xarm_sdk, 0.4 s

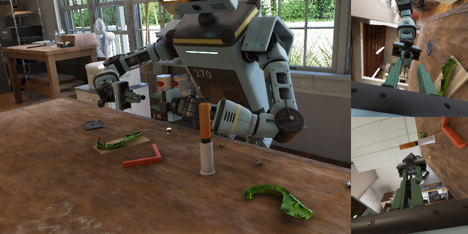R 460 -91 934, -1 100 0, 0 0 -100, 8. L 439 -13 928, 0 -100 -1, 0 1 -100, 33. Base. Camera 1270 982 1264, -65 -70 -30, -71 70 -7
right.set_servo_cartesian([459.6, -90.7, 933.5, -90.1, 0.2, 0.4])
right.set_gripper_position(63)
left.set_servo_cartesian([438.6, -13.0, 928.1, -90.6, 0.1, 179.8])
left.set_gripper_position(253)
base.move(0.0, 0.0, 0.0)

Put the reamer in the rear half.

right.set_servo_cartesian([459.8, -70.5, 932.9, -90.1, 0.1, 0.3])
right.set_gripper_position(0)
left.set_servo_cartesian([438.6, -13.2, 927.8, -90.6, 0.0, 179.9])
